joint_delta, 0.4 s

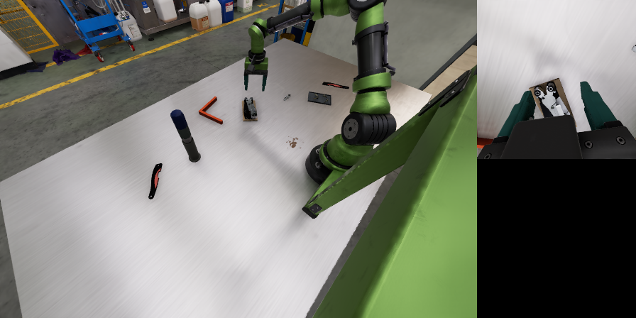R joints 43 47 50 88 -61 76 47, 468 -91 78, -1 -3 -100, -79 -62 3, 70. Camera 29 451 532, 38 -38 -84, -70 -71 0

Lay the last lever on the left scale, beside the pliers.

R587389465629517445745500
